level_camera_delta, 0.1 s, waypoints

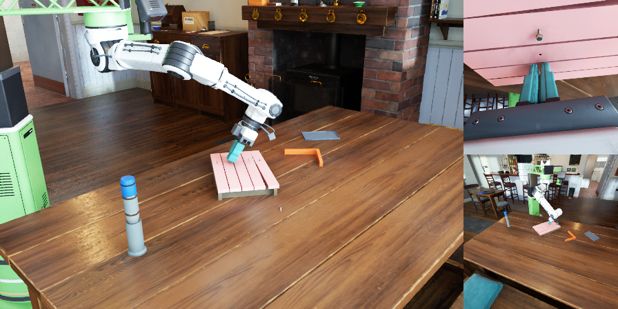R -17 570 1433, -50 85 -13, 25 0 -97, 6. Base. Camera 625, -1 36 93, 100 3 0

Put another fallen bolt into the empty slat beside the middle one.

R500500500500500500507 B500500500
